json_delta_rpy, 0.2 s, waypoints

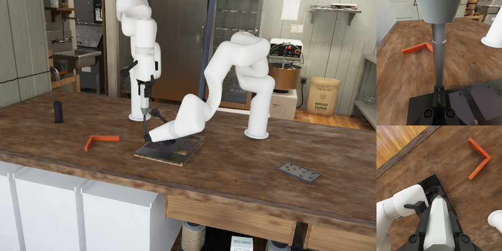R 457 -133 273, 0 1 -100, -55 -84 0, 34. L 465 -107 69, -26 -84 -47, -96 30 0, 2. Camera 1652 373 604, -91 -24 -35, -27 96 5

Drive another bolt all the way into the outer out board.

{"right": {"position": {"x": 0.1, "y": 0.2, "z": 0.4}, "rotation": {"roll": 0.0, "pitch": -0.1, "yaw": 0.0}, "grip": 0.00}, "left": {"position": {"x": 0.0, "y": 0.0, "z": -0.1}, "rotation": {"roll": -0.1, "pitch": -0.1, "yaw": 0.1}, "grip": 0.09}}
